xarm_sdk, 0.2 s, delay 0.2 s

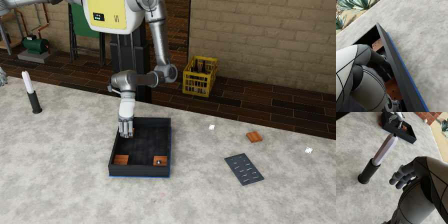R 586 -370 183, 0 0 -100, 17 98 0, 79, tips 11 4 134, 25 98 136, 6 99 136, -11 99 131. L 574 286 31, -1 2 -100, -95 -31 0, 45, tips 14 -21 134, 25 -82 135, 7 -83 135, -11 -81 131. Base. Camera 1458 774 863, -77 -25 -59, -31 95 0
right.set_servo_cartesian([585.6, -369.9, 183.4, 179.8, 0.2, 170.0])
right.set_gripper_position(645)
right.move_thumb(10.9, 3.6, 133.8)
right.move_index(24.9, 98.4, 135.6)
right.move_middle(6.1, 98.7, 135.6)
right.move_ring(-11.1, 99.1, 131.2)
left.set_servo_cartesian([574.4, 285.7, 31.2, -179.9, 1.5, -72.2])
left.set_gripper_position(370)
left.move_thumb(13.7, -20.9, 134.1)
left.move_index(25.4, -81.7, 135.3)
left.move_middle(6.5, -82.8, 135.1)
left.move_ring(-11.0, -80.9, 131.1)
base.move(0.0, 0.0, 0.0)

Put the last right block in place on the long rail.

right.set_servo_cartesian([585.5, -369.6, 183.6, 179.8, 0.2, 170.0])
right.set_gripper_position(646)
right.move_thumb(10.4, 3.5, 133.7)
right.move_index(24.9, 98.1, 135.6)
right.move_middle(6.1, 98.9, 135.6)
right.move_ring(-11.1, 99.3, 131.2)
left.set_servo_cartesian([573.9, 285.4, 27.1, -179.8, 1.6, -72.2])
left.set_gripper_position(389)
left.move_thumb(13.6, -20.1, 133.6)
left.move_index(25.4, -82.7, 135.3)
left.move_middle(6.5, -83.8, 135.1)
left.move_ring(-11.0, -81.9, 131.1)
base.move(0.1, -0.2, 0.0)
